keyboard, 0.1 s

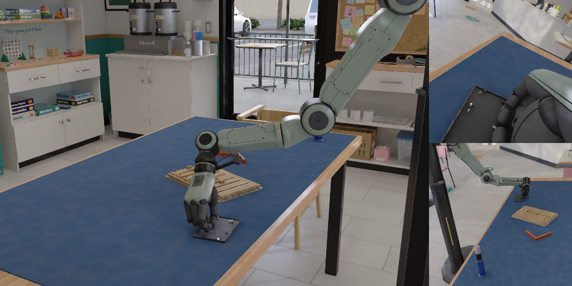R -16 634 1278, 19 97 -15, -44 -6 -90, 0, tips 22 43 129, 24 70 131, 8 53 89, -13 48 79. Base. Camera 637, 0 28 96, 100 1 0

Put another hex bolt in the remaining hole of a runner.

-
